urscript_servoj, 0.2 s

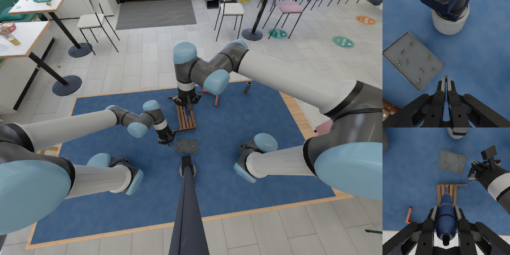R joints 42 -9 105 95 90 40, 280 -39 304, 0 -1 -100, -5 100 -1, 30. L joints 31 -6 140 117 68 60, 174 92 70, -42 -18 -89, -52 85 8, 2. Camera -99 -8 842, 43 -6 -90, -13 -99 0
servoj([0.7405, -0.1630, 1.8302, 1.6619, 1.5745, 0.6925]) # right
rq_move(165) # right
servoj([0.5394, -0.1070, 2.4492, 2.0469, 1.1922, 1.0551]) # left
rq_move(250) # left

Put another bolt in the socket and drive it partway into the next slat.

servoj([0.8042, -0.0778, 1.7681, 1.6916, 1.5700, 0.7561]) # right
rq_move(255) # right
servoj([0.3808, -0.0508, 2.4071, 1.8720, 1.1459, 0.8191]) # left
rq_move(255) # left
